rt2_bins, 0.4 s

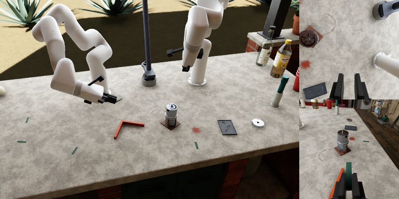R 403 -289 212, 17 90 -41, 98 -15 8, 9. L 380 96 331, -38 2 -93, -89 29 37, 17. Camera 1367 -335 930, -77 19 -61, 24 97 0

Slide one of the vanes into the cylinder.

0 140 198 126 146 121 134 254 139 110 114 129 151 203 207
